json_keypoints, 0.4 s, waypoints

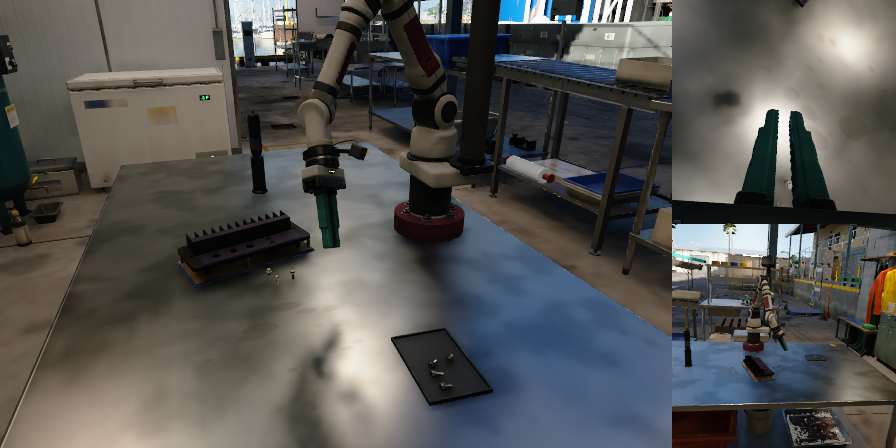R 310 211 105, 4 48 -88, 80 51 32, 10. Camera 518 965 480, -25 -88 -40, -96 29 -2
{"arm": {"points": [304.6, 152.9, 210.5, 297.8, 203.1, 100.7, 321.7, 218.2, 110.2]}}

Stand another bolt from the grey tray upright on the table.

{"arm": {"points": [279.3, 293.5, 203.7, 267.4, 319.0, 86.1, 282.8, 343.5, 93.6]}}
